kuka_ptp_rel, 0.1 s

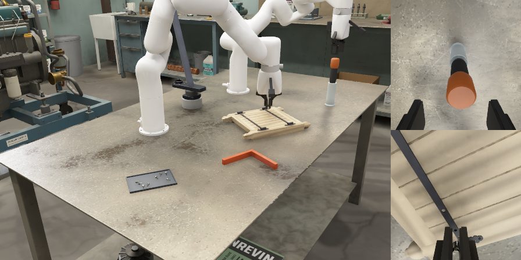R joints 29 19 19 121 -1 39 104, 389 55 77, -5 9 -100, -83 -56 -1, 6. L joints 106 -59 -75 100 -56 97 -149, 556 384 271, 0 0 -100, -2 -100 0, 62. Camera 1088 -1303 596, -58 71 -39, 78 62 -3

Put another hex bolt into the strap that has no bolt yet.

R: PTP_REL {A1 -0.02, A2 0.15, A3 -0.05, A4 0.21, A5 -0.04, A6 -0.34, A7 -0.05}
R: GRIP(5.2)
